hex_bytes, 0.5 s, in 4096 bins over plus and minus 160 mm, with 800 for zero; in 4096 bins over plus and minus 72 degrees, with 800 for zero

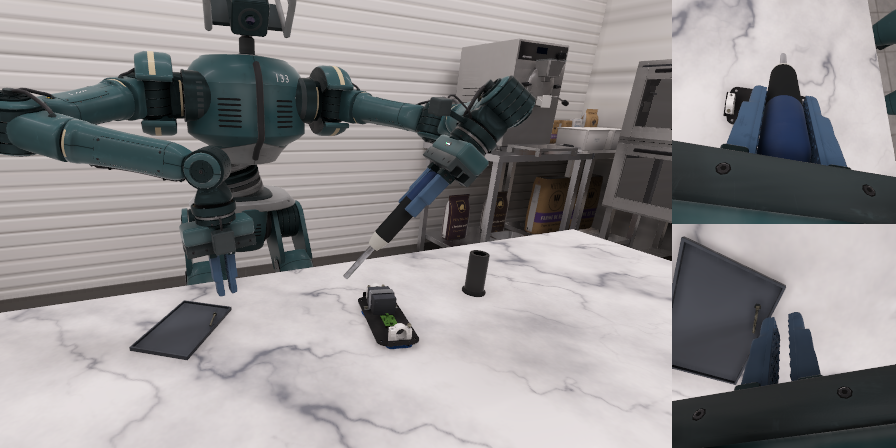R -179 314 599, 9 100 2, 87 -8 49, 10. L 127 154 597, -63 77 -4, -11 -3 99, 31. Base. Camera 373, 1 31 95, 100 -4 0

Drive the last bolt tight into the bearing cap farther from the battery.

88A6F08E4866820700E8B800800800800800800FE8800800800
